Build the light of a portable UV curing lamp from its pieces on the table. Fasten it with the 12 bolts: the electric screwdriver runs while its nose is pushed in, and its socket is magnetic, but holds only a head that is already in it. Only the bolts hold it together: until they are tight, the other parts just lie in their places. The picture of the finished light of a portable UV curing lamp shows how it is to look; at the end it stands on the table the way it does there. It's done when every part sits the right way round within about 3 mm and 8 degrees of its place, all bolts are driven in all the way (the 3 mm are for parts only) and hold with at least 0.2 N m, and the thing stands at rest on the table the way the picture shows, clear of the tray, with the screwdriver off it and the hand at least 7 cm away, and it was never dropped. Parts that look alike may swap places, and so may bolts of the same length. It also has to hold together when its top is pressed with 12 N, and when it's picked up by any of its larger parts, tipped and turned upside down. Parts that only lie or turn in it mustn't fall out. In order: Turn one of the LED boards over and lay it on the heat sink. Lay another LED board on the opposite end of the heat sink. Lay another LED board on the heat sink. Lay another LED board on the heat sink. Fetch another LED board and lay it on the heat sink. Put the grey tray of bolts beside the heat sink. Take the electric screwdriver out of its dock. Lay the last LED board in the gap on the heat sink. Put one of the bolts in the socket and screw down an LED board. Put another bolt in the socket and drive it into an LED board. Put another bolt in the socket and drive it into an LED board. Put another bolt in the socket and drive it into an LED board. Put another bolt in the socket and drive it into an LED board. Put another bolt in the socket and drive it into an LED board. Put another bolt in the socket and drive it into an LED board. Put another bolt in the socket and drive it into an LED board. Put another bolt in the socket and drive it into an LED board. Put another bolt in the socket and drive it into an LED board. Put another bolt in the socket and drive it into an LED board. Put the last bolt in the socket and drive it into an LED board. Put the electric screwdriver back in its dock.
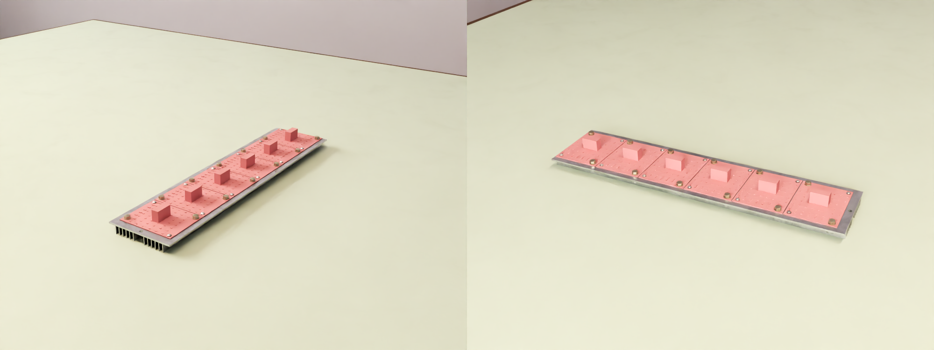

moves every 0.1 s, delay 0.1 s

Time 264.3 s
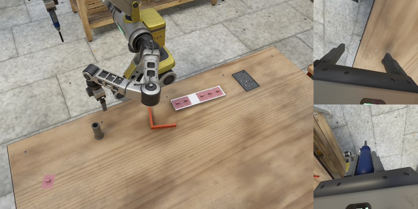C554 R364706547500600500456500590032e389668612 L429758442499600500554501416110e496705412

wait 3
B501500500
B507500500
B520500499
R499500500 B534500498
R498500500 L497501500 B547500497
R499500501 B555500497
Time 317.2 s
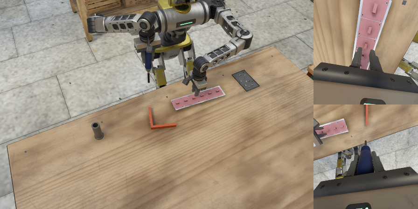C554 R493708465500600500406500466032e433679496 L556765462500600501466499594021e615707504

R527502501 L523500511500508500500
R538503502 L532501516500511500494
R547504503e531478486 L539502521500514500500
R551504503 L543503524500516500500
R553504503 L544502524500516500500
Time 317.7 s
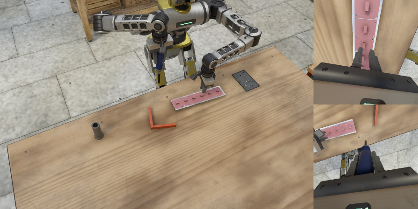C554 R509709466500600500406500466032e443672490 L569766469500600500483500598018e629707510

R553504502 L544502524501516500497
R553503503e546484489 L545501523501516499500
R553503504 L545502522500516499500e532497535
R552503504e547490493 L545502523500516500500
R551504503 L545502524501516500497e527500541
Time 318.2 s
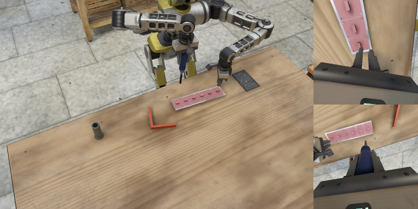C554 R537712467499600500406500466032e467662482 L594767481500600500513500599015e649707527

R551506503e549500497 L545502524501516500507
R552505504 L544499523500516500500
R552506505 L543500523500516500500
R550507505 L543502524501516499497
R546504504 L544501523501516499500
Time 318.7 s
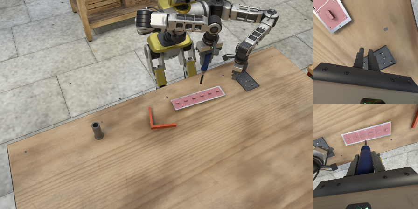C554 R565715469500600500406500466032e494662480 L618768494499600500542501591012e662707551

R539502503 L542502522500515500500
R527501501 L536506518500513500500
R516500500 L527509514500510499500
R506499499 L517512509500507499500
R501499500 L509512506500504500500
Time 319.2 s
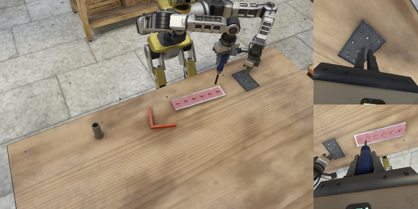C554 R584717470500600500406500466032e513666483 L638770504500600500563500578009e666709571

L504510503
L501507501
hold
R500499500
hold
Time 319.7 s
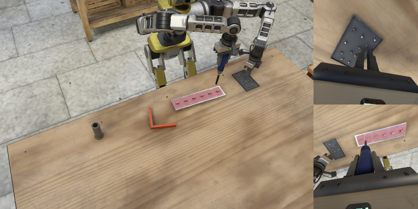C554 R584717470500600500406500466032e513666483 L641775506500600500566500575009e666710573

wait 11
L500501500
L500501500500501500500
L500502500
L500504500500501500500
L500505500
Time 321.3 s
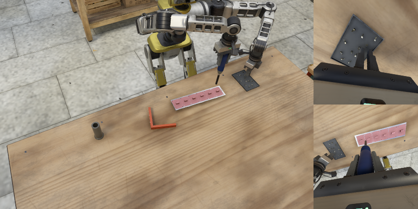C554 R584717470500600500406500466032e513666483 L641775506500600500566500575009e666710573

L500505500
L500506500
L500506500
L500504500
L499502500
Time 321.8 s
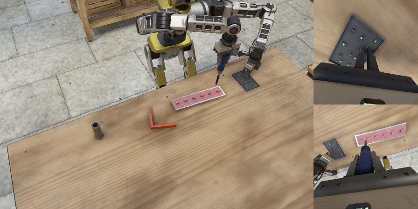C554 R584717470500600500406500466032e513666483 L641778506500600500567500574009e666711572

L499502500
L499502501
L500502501
L500503501
hold
